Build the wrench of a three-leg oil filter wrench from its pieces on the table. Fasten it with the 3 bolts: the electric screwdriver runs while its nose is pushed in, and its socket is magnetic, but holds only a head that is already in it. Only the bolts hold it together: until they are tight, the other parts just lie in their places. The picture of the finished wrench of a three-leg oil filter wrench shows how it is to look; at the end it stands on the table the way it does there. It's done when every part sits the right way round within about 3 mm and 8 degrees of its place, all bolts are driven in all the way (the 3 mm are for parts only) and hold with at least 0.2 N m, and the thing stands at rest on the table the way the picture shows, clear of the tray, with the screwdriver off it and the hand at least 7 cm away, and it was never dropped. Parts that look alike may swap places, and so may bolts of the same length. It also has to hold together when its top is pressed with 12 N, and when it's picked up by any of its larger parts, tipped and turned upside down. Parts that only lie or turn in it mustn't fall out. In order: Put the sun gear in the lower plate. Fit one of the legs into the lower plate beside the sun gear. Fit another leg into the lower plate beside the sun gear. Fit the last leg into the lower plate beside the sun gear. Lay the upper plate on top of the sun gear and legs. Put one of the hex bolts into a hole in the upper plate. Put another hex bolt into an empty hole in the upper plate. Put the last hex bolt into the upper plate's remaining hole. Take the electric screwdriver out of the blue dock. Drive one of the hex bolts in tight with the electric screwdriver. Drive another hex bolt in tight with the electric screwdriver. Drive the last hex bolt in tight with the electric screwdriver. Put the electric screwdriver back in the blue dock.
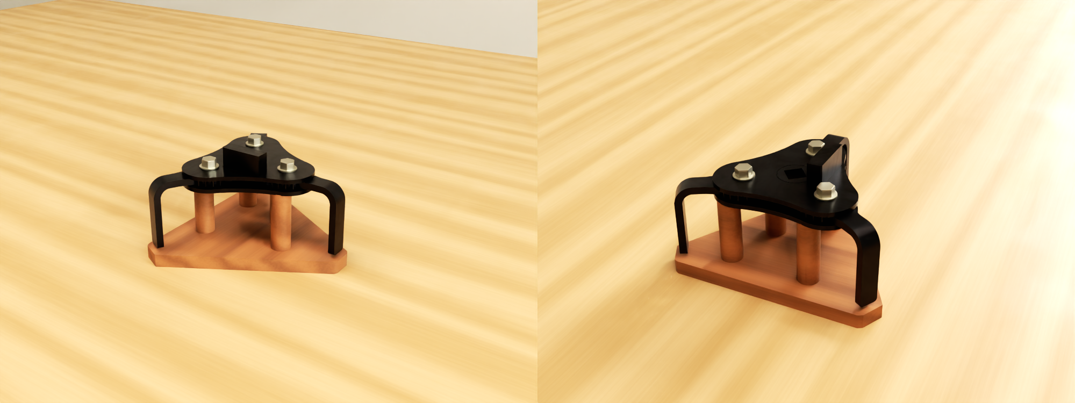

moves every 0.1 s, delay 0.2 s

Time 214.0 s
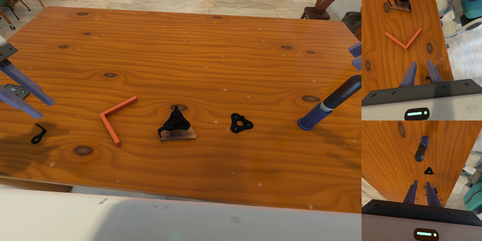C556 R583551318455587520467505406028e634518235 L403589313538591485480492402036e364527249 E504557

L467521502503511494500
L482520499502507497500
L495515499501503499500
L500508500
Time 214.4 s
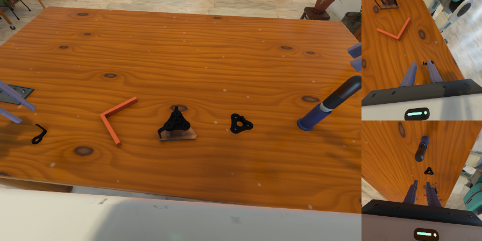C557 R583551318455587520467505406028e634519235 L387598314545587481463499407036e365528252 E504557

hold
L500500500
hold
hold
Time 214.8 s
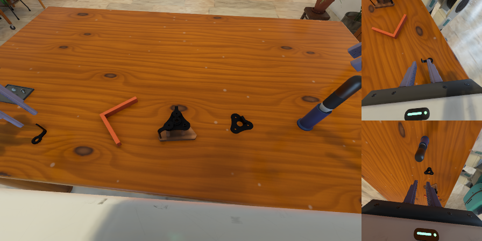C557 R583551318455587520467505406028e634519235 L387601314546587481461500408036e365528253 E504557

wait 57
L501501500500500500493
L503506499
L506511498500500500486
L507513498
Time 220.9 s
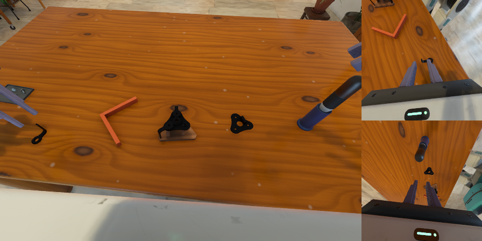C556 R583551318455587520467505406028e634519235 L387602313545587481461500408036e365529253 E504557

L506512498
L505509498
L504506498
hold
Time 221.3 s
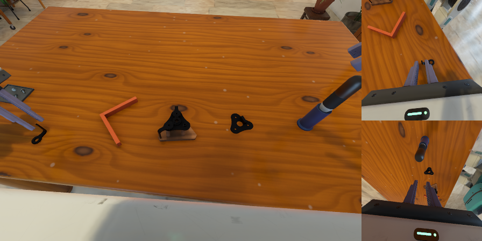C557 R583551318455587520467505406028e634519235 L390607313545587481461500408022e365530252 E504557

hold
L500500500500501500478
hold
hold
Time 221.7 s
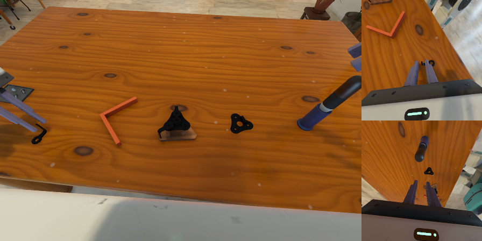C556 R583551318455587520467505406028e634519235 L391608312545587481461500408022e365530252 E504557

hold
hold
hold
hold
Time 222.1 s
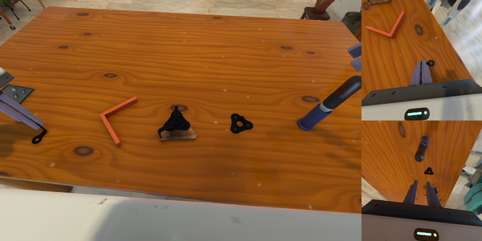C556 R583551318455587520467505406028e634519235 L391608312545587481461500408003e365530252 E504557

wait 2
L500496500
L500490500
L500483500
L500478500
L500479500
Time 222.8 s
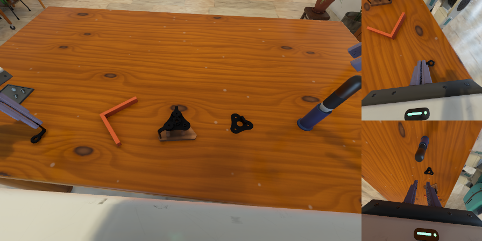C557 R583551318455587520467505406028e634519235 L391605312545587481461500408003e364529251 E504557

L500484500
L499491500
hold
L500499500
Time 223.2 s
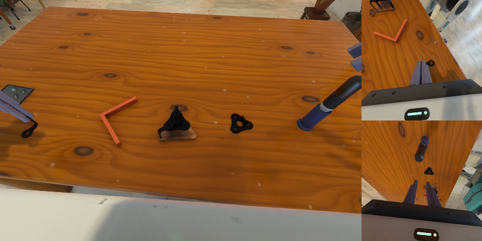C557 R583551318455587520467505406028e634519235 L391597312545587481461500408003e364529250 E504557

hold
hold
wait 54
R498500500 L502496500500498499500
R494500501 L506487501498494499500
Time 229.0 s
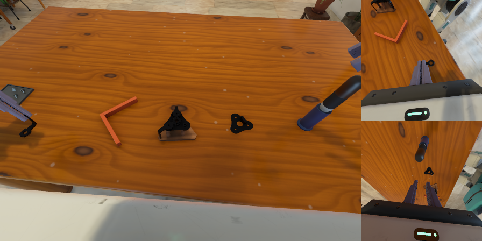C557 R583551318455587520467505406028e634519235 L390597312545587481461500408003e364529250 E504557

R489500502499500501500 L513479503495488498500
R485500502499501502500 L524476505490479496500
R480499503499502504504 L533477506486472495500
R475499504499504507500 L536479508483470494500
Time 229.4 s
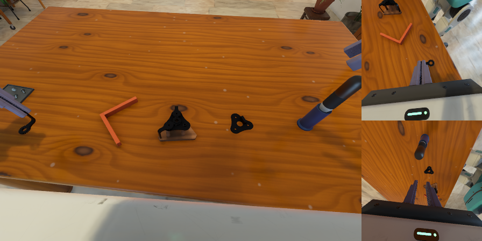C556 R580551319454587519467503406028e634518237 L395590313550585483474496403003e364528249 E504557

R472499504499505510500 L536481508482470493500
R469498505498506512500 L536483507481470493500
R468497506497507514500 L538484506480471492500
R468497506497507516500 L540485507479472491500
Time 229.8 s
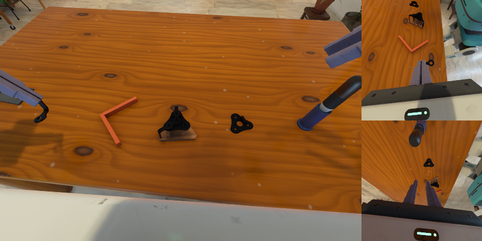C557 R568551320446581521461497408032e633518238 L410581316564576488517470406003e364528249 E504557

R469498506496507518500 L540486508477473491500
R471497506495507519500 L540487508476474491500e501496502
R472497506494507518500 L541487509476475490500
R473497505494507518500 L541486510475477489500
